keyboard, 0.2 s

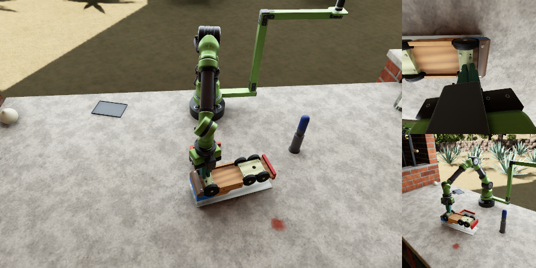R 19 815 607, 0 100 0, -89 0 -45, 6. Camera 1685, 0 71 70, 100 -1 0

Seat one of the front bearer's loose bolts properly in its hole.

> a1 r1 e5 x6
